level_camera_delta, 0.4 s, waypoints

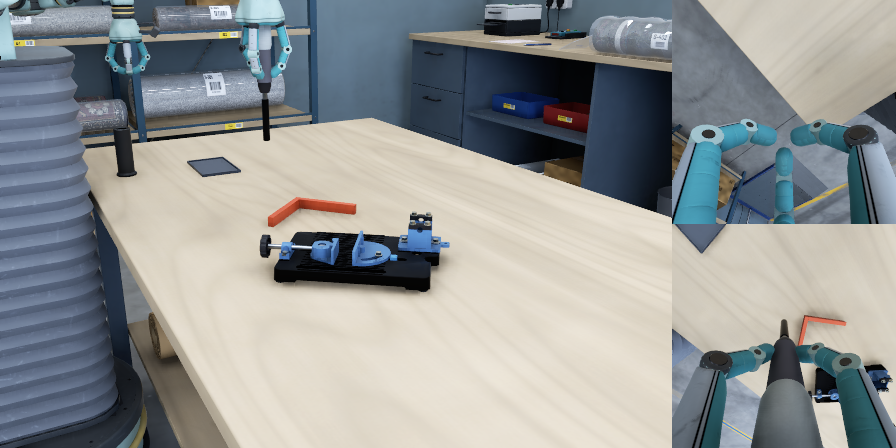R -145 166 1343, 1 100 2, 73 1 -68, 21, tips 0 -20 146, 15 11 146, -15 7 145. L -576 240 1890, -1 100 0, 30 0 -95, 17, tips 0 16 133, 15 -9 133, -14 -8 133. Base. Camera 438, 0 34 94, 100 1 0

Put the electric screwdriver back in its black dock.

R370499578500500500485t500524486i471479478m529484479 L499500501500500500499t500500500i500500500m500500500 B500500500
